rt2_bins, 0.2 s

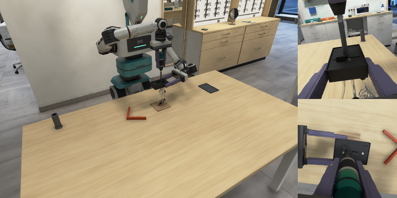R 408 -6 314, 0 0 -100, -9 -100 0, 34. L 413 13 182, -7 -98 -17, -100 7 0, 75. Base. Camera 1342 -708 784, -71 46 -53, 56 83 -3

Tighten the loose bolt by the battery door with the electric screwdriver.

0 128 127 126 128 128 128 207 128 128 128 128 128 128 125 128 128 128
